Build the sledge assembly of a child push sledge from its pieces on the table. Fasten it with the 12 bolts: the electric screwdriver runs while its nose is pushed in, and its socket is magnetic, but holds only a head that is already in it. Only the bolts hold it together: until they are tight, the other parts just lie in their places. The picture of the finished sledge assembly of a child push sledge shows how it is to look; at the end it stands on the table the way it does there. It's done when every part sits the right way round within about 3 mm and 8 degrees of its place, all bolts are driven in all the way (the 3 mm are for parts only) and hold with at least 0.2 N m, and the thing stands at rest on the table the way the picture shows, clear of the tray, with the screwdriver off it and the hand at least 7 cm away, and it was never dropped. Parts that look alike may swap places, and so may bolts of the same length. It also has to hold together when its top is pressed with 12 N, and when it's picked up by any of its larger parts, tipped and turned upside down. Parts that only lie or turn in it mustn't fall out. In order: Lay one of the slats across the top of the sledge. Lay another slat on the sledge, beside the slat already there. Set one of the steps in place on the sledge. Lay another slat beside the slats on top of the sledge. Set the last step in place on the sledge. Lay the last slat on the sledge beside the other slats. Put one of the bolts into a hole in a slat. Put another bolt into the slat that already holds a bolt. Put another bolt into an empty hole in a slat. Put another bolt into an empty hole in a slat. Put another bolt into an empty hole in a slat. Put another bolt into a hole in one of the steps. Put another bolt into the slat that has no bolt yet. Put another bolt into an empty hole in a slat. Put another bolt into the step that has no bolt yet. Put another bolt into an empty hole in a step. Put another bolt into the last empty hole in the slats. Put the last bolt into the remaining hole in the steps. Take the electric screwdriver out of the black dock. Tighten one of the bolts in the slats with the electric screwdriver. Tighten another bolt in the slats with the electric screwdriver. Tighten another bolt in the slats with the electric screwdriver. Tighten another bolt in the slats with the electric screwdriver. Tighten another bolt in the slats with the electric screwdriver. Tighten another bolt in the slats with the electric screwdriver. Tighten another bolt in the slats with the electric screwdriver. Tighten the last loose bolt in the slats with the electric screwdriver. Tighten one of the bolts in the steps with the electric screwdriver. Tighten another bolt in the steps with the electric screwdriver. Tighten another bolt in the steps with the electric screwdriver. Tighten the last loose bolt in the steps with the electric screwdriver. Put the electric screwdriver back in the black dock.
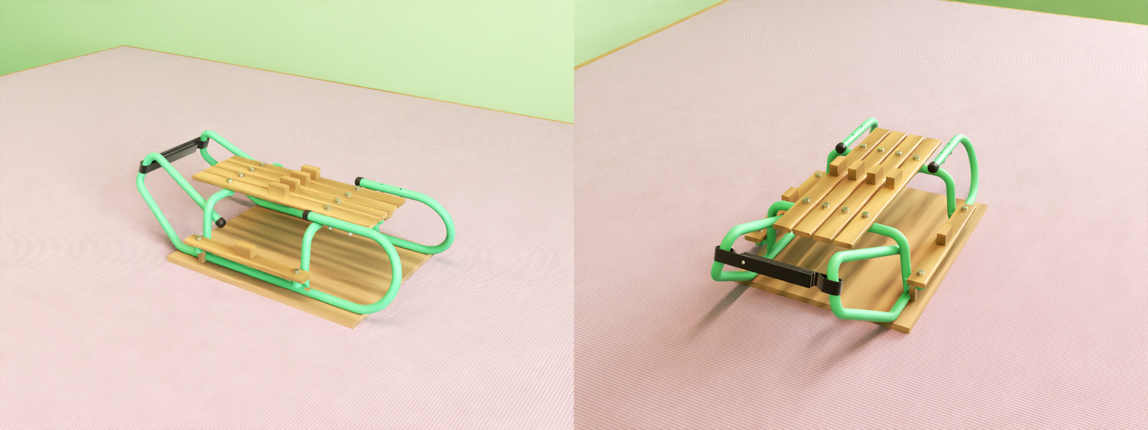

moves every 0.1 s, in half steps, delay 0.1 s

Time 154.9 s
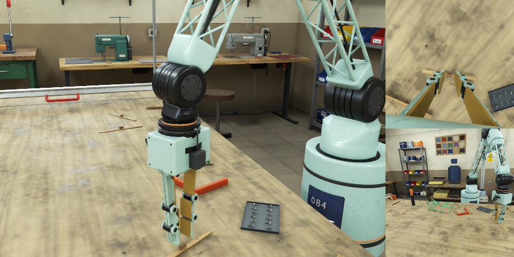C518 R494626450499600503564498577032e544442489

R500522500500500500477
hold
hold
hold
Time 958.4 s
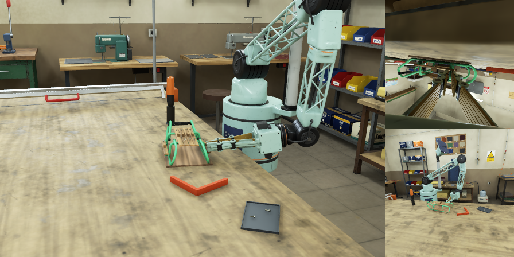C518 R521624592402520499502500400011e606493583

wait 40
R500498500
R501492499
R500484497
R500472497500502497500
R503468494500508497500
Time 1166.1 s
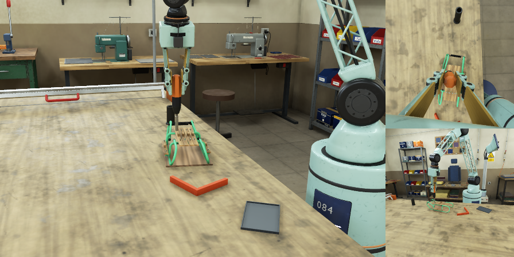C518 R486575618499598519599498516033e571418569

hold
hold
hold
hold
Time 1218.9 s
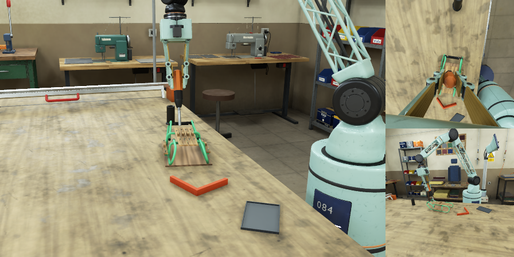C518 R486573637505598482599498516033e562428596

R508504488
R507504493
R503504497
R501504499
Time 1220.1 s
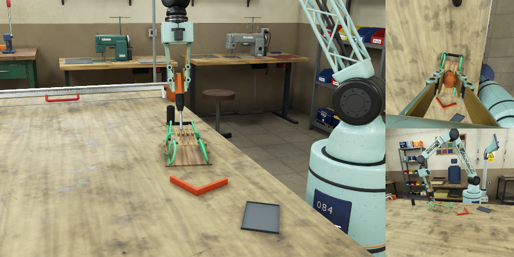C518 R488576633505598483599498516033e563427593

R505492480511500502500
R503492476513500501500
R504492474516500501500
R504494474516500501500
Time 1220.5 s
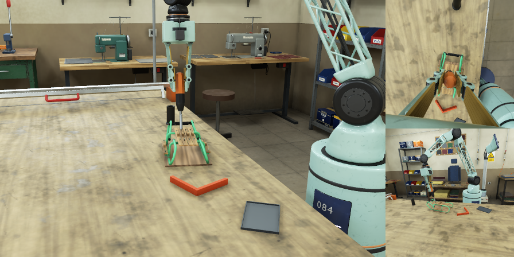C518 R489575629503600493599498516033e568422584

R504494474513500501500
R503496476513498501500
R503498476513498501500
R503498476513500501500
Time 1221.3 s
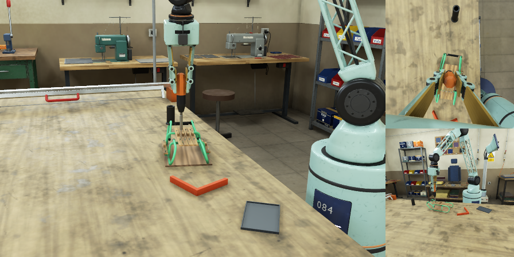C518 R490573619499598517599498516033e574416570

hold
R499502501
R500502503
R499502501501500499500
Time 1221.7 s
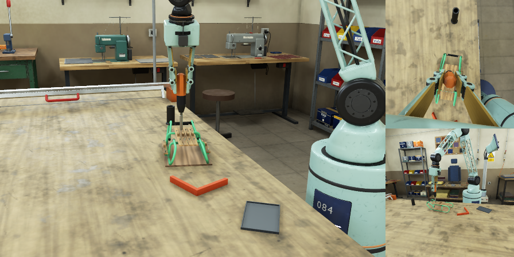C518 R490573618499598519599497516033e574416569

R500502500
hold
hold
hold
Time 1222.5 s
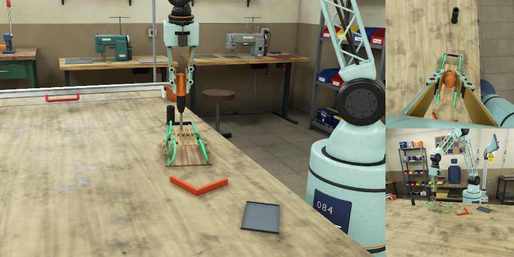C518 R490573618500598520599497516033e574416569

hold
hold
hold
hold
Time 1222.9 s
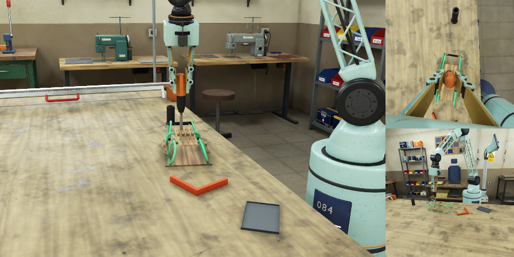C518 R490573618500598520599497516033e574416569

hold
hold
hold
hold
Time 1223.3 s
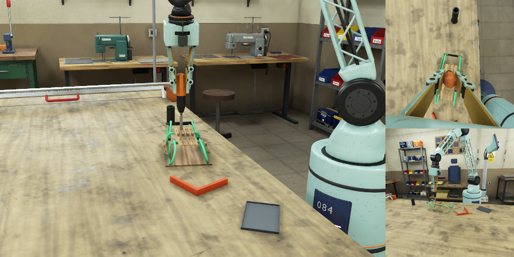C518 R490573618500598520599497516033e574416569

hold
hold
hold
hold
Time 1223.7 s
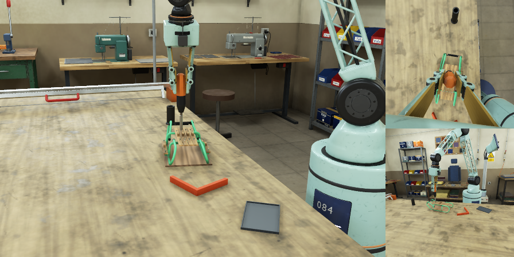C518 R490573618500598520599497516033e574416569

hold
hold
hold
hold
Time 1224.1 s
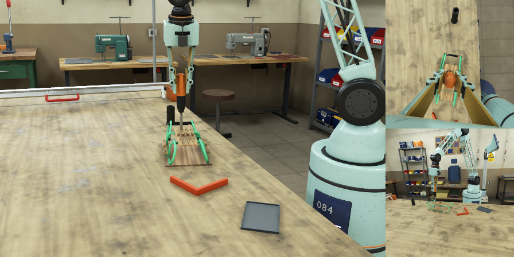C518 R490573618500598520599497516033e574416569

hold
hold
hold
hold
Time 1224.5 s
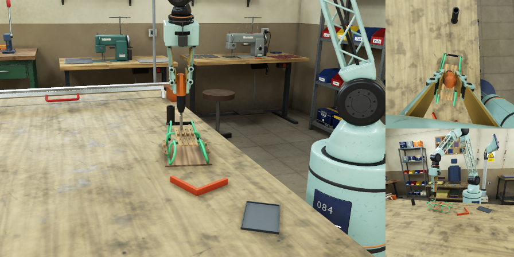C518 R490573618500598520599497516033e574416569

hold
hold
hold
hold
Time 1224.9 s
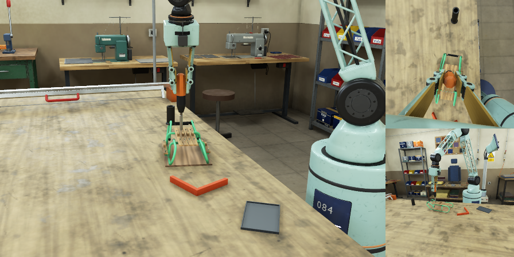C518 R490573618500598520599497516033e574416569

hold
hold
hold
hold
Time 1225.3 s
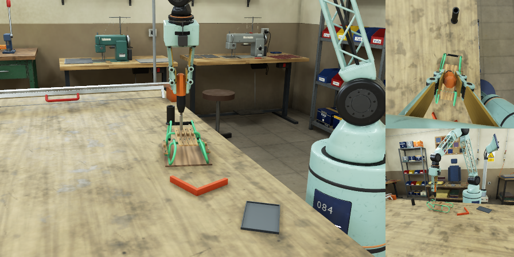C518 R490573618500598520599497516033e574416569

hold
hold
hold
hold
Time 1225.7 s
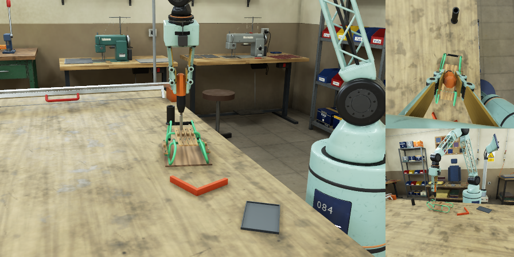C518 R490573618500598520599497516033e574416569

hold
hold
hold
hold
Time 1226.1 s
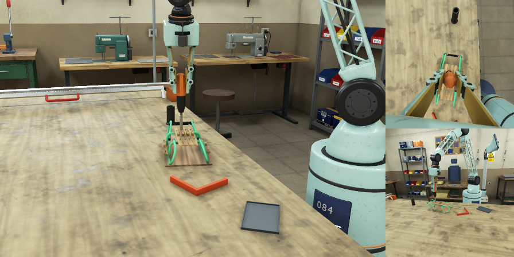C518 R490573618500598520599497516033e574416569

hold
hold
hold
hold
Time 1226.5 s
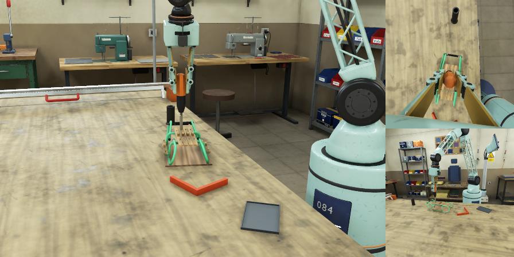C518 R490573618500598520599497516033e574416569

hold
hold
hold
hold
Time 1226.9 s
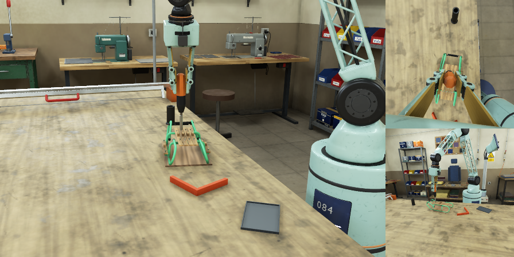C518 R490573618500598520599497516033e574416569

hold
hold
hold
hold
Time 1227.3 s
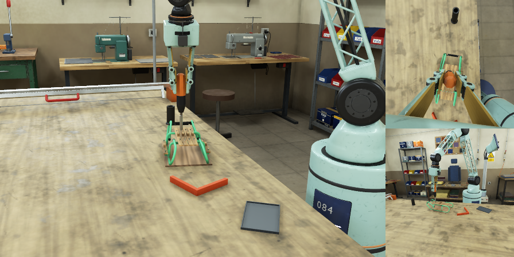C518 R490573618500598520599497516033e574416569

hold
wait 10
R500504500
R500506500
R500508500
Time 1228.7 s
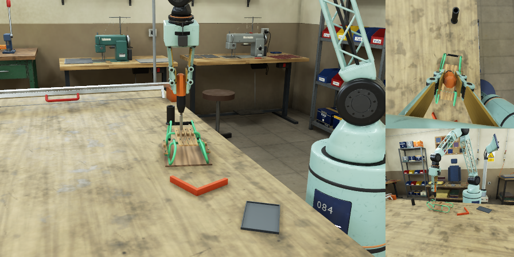C518 R490574618500598520599497516033e574416569

hold
R501506501
R501506501
hold
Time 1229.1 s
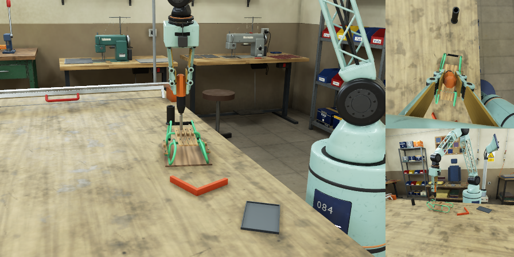C518 R490574618500598520599497516033e574416569

hold
R500506500
hold
hold
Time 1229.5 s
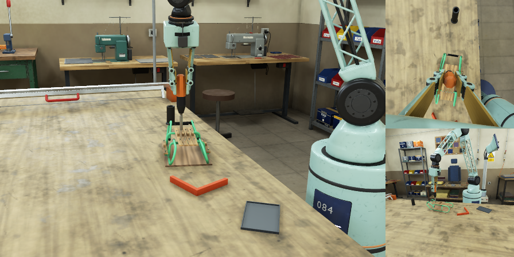C518 R490574618500598520599497516033e574417569

hold
hold
hold
R501506501
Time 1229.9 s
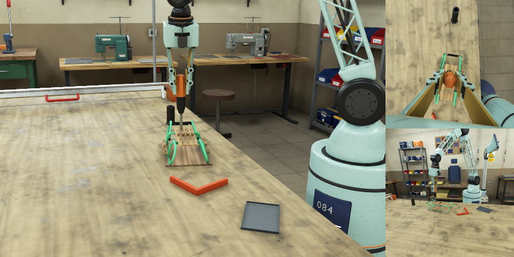C518 R490574618500598520599497516033e573417569

hold
hold
hold
hold
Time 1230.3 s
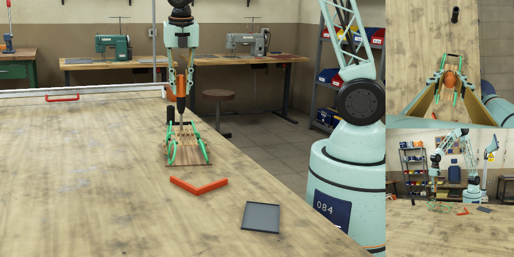C518 R490575618500598519599497516033e574417569

hold
hold
hold
R500506500
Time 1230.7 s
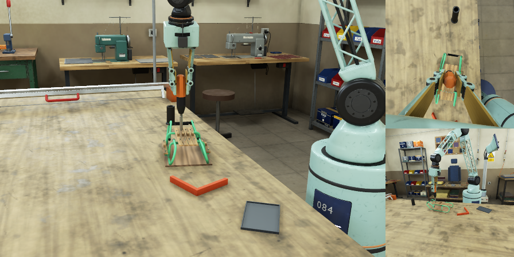C518 R490575618500598520599497516033e574417569

hold
hold
hold
hold
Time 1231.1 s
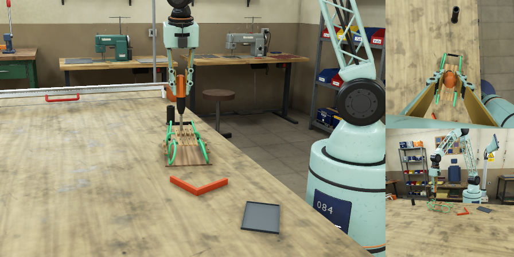C518 R490575618500598520599497516033e573417569

hold
R501506501
hold
hold
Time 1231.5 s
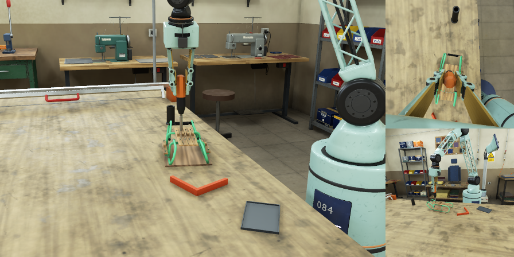C518 R490575618500598520599497516033e573417569

hold
hold
hold
hold
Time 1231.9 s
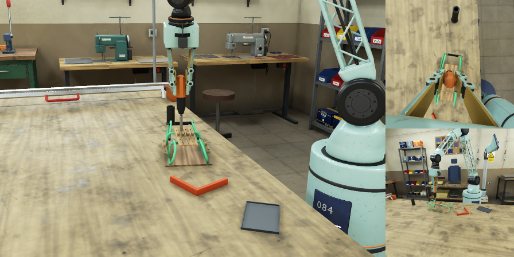C518 R490575618500598520599497516033e573417569

hold
hold
hold
hold
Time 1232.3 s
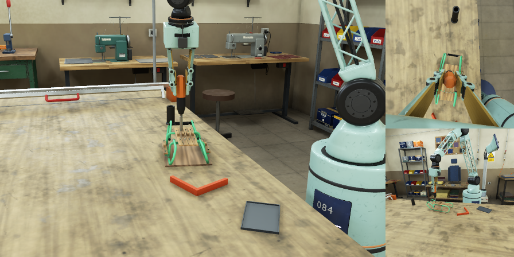C518 R490575618500598520599497516033e573417569

hold
hold
hold
R500506500
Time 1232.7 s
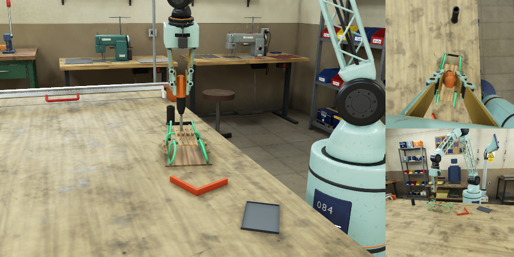C518 R490575618500598520599497516033e573417569

hold
hold
hold
R501504501
hold
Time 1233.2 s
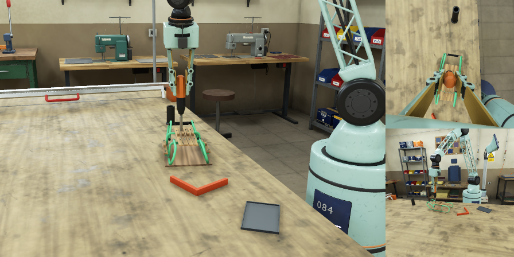C518 R490575618500598520599497516033e573417569

hold
hold
R500504500
R500500500
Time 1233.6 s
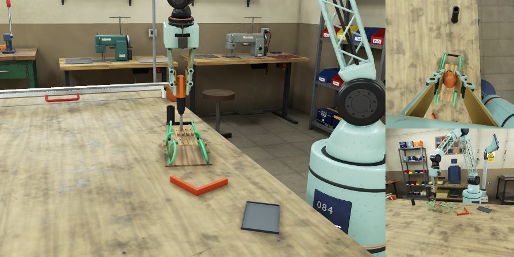C518 R490575618500598520599497516033e573417569

R500498500
R501498501
hold
R500500500
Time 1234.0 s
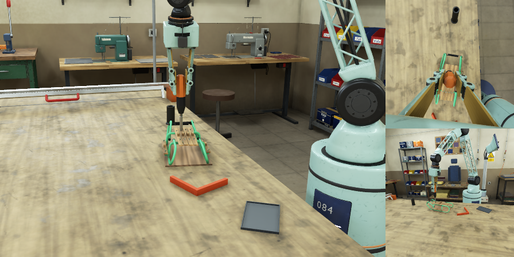C518 R490574618500598520599497516033e574417569

R500500500
hold
hold
hold
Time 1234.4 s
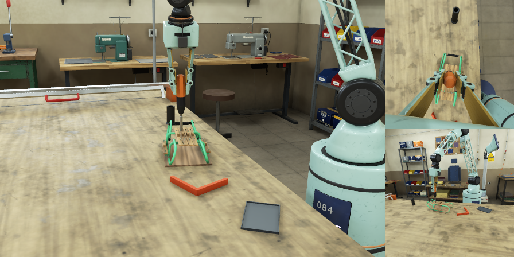C518 R490574618500598520599497516033e574417569

hold
hold
hold
hold
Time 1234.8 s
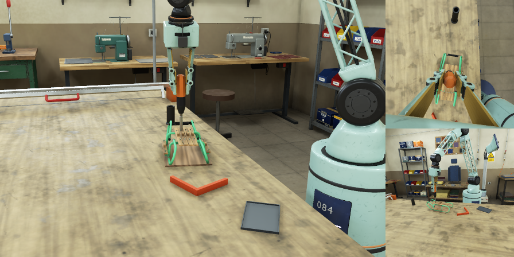C518 R490574618500598520599497516033e574417569

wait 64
R500500503
R499502507499500499500
R498502514496500499500
R497502521491500498500
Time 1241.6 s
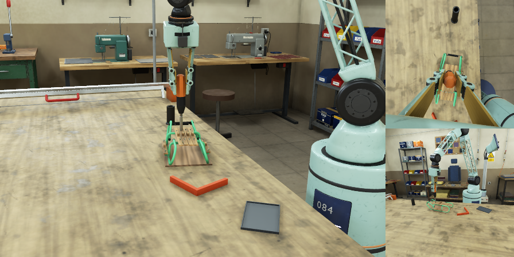C518 R490574619500598517599497516033e573417571

R497504524491500498500
R496504526490502499500
R497504524493502499500
R497504524493500499500
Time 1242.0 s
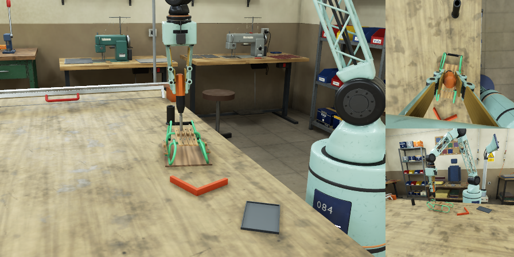C518 R489575624502600505599497515033e569420579

R497504524492500500500
R499504526492500500500
R496506526492500500500
R496506526490500499500
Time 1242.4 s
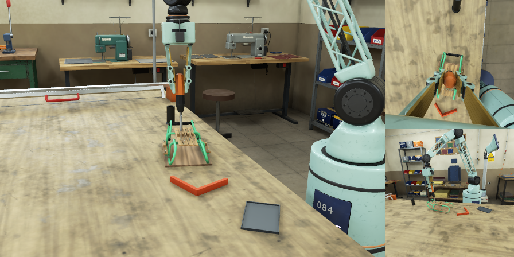C518 R488576628503600495599498516033e566423585

R497506524490500499500
R497506524492500500500
R497508521490500499500
R498508520490500499500
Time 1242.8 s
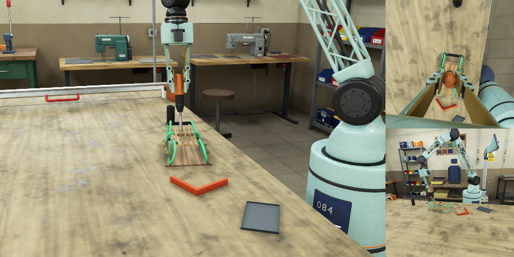C518 R487577634505598482599498516033e561429596

R498506517492500500500
R499506513494500500500
R499504507496500499500
R500500503
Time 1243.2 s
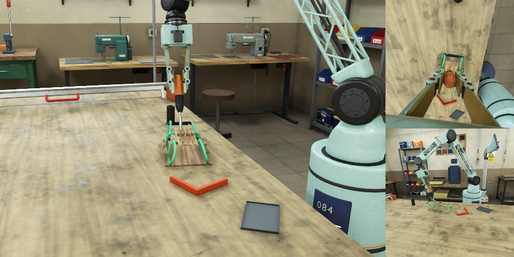C518 R487579638506596474599498516033e558433602

R501496499
R501492499
R501488499
R504478501500500500500
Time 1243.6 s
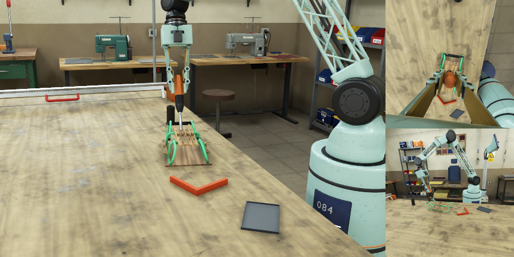C518 R487578638505597474599499516033e559432601

R509472502504500501500
R516478503507500501500
R516486503509500502500
R510492504507502501500
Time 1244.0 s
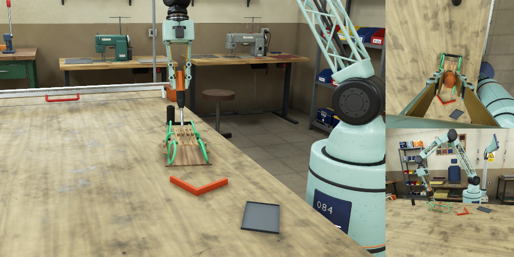C518 R490574638504598479599499516033e564428597

R507494501
R504496501501500499500
hold
hold
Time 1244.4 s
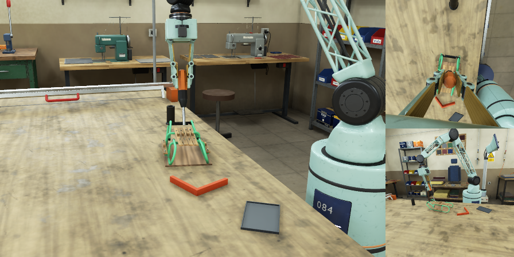C518 R491573638504598481599499515033e565427596

hold
hold
hold
hold
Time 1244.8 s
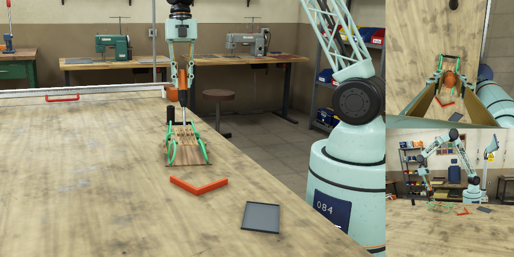C518 R491573638504598481599499515033e565427596

hold
hold
hold
hold
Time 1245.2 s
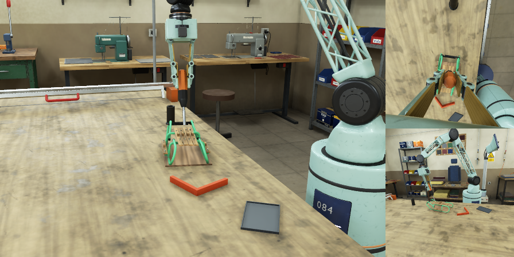C518 R491573638504598481599499515033e565427596

hold
hold
hold
hold
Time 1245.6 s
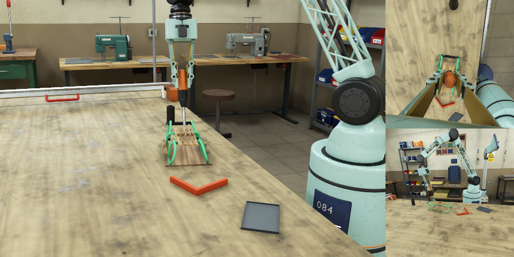C518 R491573638504598481599499515033e565427596

hold
hold
hold
hold
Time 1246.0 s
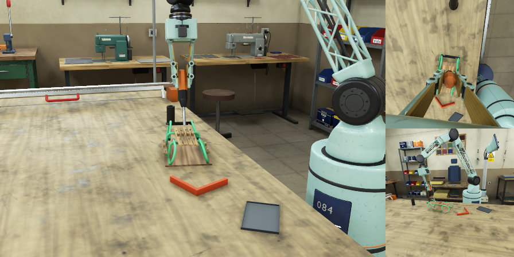C518 R491573638504598481599499515033e565427596

hold
hold
hold
hold
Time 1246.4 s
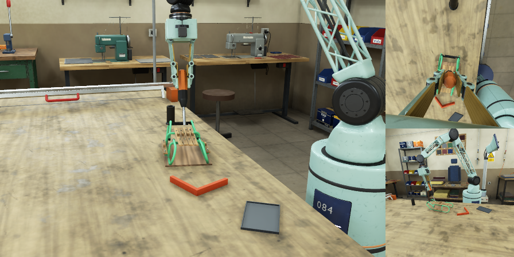C518 R491573638504598481599499515033e565427596

hold
hold
hold
hold
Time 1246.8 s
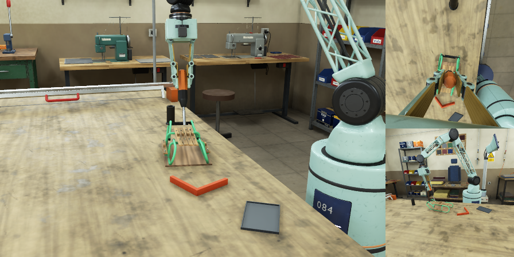C518 R491573638504598481599499515033e565427596

hold
hold
hold
hold
